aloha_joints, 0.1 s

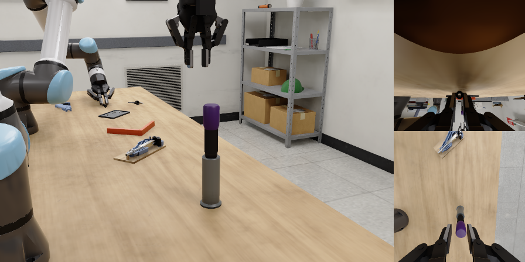R joints -1 -11 104 93 90 -90, 471 -291 1080, 0 0 -100, 100 -2 0, 28. L joints -66 36 96 80 71 14, 424 720 784, 1 -82 -57, 100 1 0, 12. Camera 148 -1066 1163, 37 89 -29, 92 -38 0
[-1.158, 0.631, 1.683, 1.390, 1.232, 0.248, 0.14, -0.012, -0.193, 1.816, 1.622, 1.574, -1.566, 0.33]

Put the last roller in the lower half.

[-1.158, 0.626, 1.680, 1.381, 1.232, 0.248, 0.00, -0.012, -0.193, 1.816, 1.621, 1.574, -1.567, 0.33]
